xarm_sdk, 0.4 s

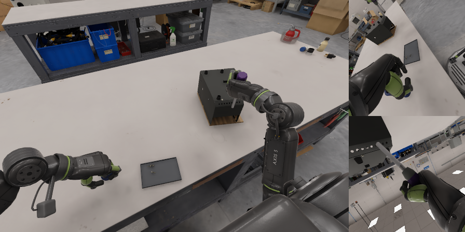R 446 -460 302, 79 -56 24, 61 70 -38, 0, tips 35 64 103, 20 39 66, 5 37 67, -9 32 64, -23 35 64. L 376 62 92, 0 -4 -100, -10 99 -4, 5, tips 18 -33 106, 18 -62 108, 7 -43 74, -10 -41 66, -21 -39 59. Base. Head -26 46. Camera 94 -37 606, 62 -31 -72, -44 -90 0
right.set_servo_cartesian([446.2, -459.7, 301.6, -58.1, 63.1, -96.0])
right.set_gripper_position(0)
right.move_thumb(34.8, 64.2, 102.6)
right.move_index(20.2, 39.2, 66.5)
right.move_middle(5.5, 37.3, 67.0)
right.move_ring(-9.1, 32.2, 64.0)
right.move_little(-23.4, 34.7, 63.9)
left.set_servo_cartesian([375.8, 62.3, 92.1, -177.9, 0.0, -174.4])
left.set_gripper_position(44)
left.move_thumb(17.8, -32.6, 105.9)
left.move_index(17.9, -61.7, 107.6)
left.move_middle(6.6, -43.4, 74.0)
left.move_ring(-9.7, -40.6, 66.0)
left.move_little(-21.1, -39.1, 59.4)
base.move(0.0, 0.0, 0.0)
head.move(-26.3, 45.9)

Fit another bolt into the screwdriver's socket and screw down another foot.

right.set_servo_cartesian([422.9, -384.6, 284.1, -48.8, 51.1, -77.3])
right.move_thumb(34.2, 65.0, 102.3)
right.move_index(21.3, 46.2, 57.5)
right.move_middle(4.6, 45.3, 57.0)
right.move_ring(-10.6, 42.4, 51.2)
right.move_little(-22.9, 40.7, 44.9)
left.set_servo_cartesian([375.8, 62.4, 92.1, -177.9, 0.1, -174.4])
left.set_gripper_position(45)
left.move_thumb(17.9, -32.5, 106.0)
left.move_index(17.8, -61.6, 107.5)
left.move_middle(6.6, -43.1, 74.8)
left.move_little(-20.9, -39.1, 59.5)
base.move(-0.1, 0.0, 0.0)
head.move(-26.1, 46.0)
